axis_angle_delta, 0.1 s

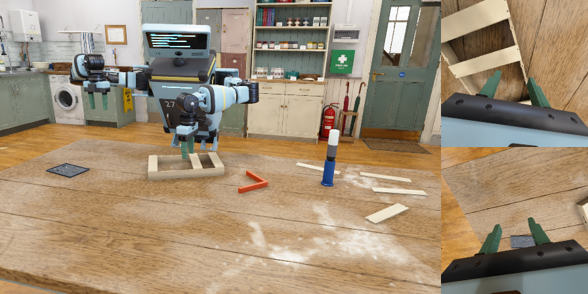R 451 -291 232, 0 0 -100, 0 100 0, 56. L 602 210 98, -1 0 -100, 100 -7 -1, 56. Base. Camera 1670 596 491, -93 -22 -31, -23 97 2

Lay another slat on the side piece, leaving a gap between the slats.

right position: 0.0 0.0 0.0
left position: 3.1 0.2 1.0; rotation: 0.00 0.00 1.00 17.0
